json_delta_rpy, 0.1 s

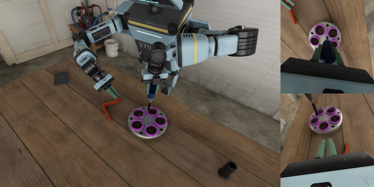R 494 7 119, -6 77 -63, 100 8 0, 10. L 444 203 219, 0 -3 -100, -71 70 -3, 33. Base. Camera 962 459 713, -63 -39 -67, -56 83 4

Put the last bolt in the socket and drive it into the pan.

{"right": {"position": {"x": 4.9, "y": 16.8, "z": -5.0}, "rotation": {"roll": 0.0, "pitch": 0.0, "yaw": 3.6}}, "left": {"position": {"x": -0.4, "y": 1.5, "z": -4.2}, "rotation": {"roll": 0.3, "pitch": 0.1, "yaw": 0.1}, "grip": 0.00}}
